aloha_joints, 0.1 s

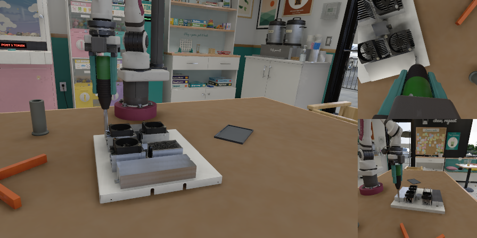R joints 31 13 120 -15 55 -19, 273 -166 163, 0 0 -100, -45 -89 0, 37. Camera 949 -277 298, -85 43 -30, 43 90 5
[0.546, 0.224, 2.098, -0.255, 0.963, -0.338, 0.46]

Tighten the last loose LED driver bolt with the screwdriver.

[0.545, 0.226, 2.104, -0.251, 0.949, -0.333, 0.34]
